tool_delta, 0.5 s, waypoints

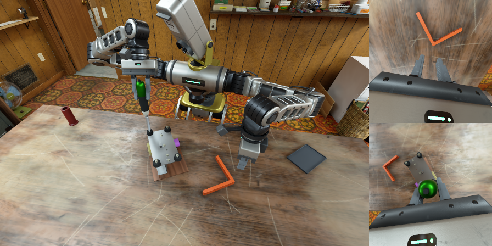R -152 340 507, 0 90 -43, -100 0 0, 31. L 182 464 319, 0 100 0, 34 0 94, 30. Base. Camera 635, 0 68 73, 100 1 0

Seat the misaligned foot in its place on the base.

R499500502500499500469 L500500500 B500500500
